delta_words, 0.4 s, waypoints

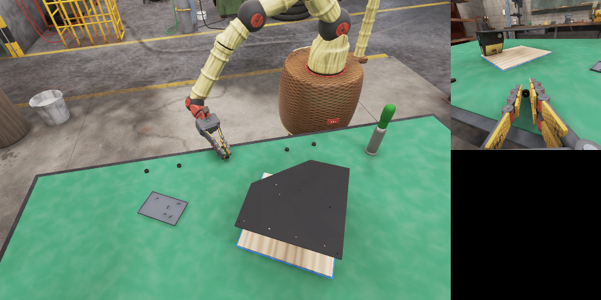R -50 745 754, 46 28 -84, -88 1 -48, 16. Base. Camera 776, -4 70 71, 100 6 0

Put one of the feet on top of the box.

R down 4 tipaway 0 open 14
